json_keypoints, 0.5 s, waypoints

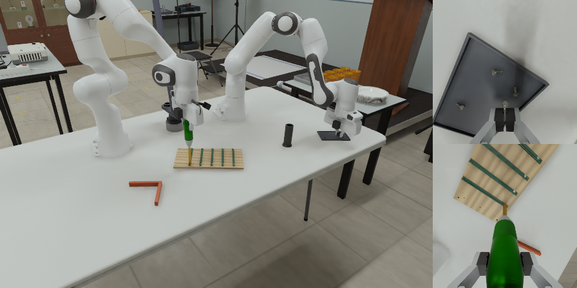R 380 -123 209, 1 -2 -100, 100 0 1, 36. L 573 654 27, 0 0 -100, 100 -2 0, 2. Camera 1429 -676 786, -73 48 -49, 55 83 0
{"right": {"points": [379.3, -120.3, 328.5, 352.3, -122.6, 208.3, 408.3, -122.5, 208.8]}, "left": {"points": [572.3, 654.6, 147.0, 583.7, 653.8, 27.1, 561.4, 654.3, 27.0]}}

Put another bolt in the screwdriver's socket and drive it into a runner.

{"right": {"points": [388.2, -32.8, 318.3, 376.2, -67.0, 203.5, 396.6, -67.1, 203.2]}, "left": {"points": [612.5, 612.3, 181.5, 613.0, 588.1, 63.3, 590.7, 578.2, 67.8]}}
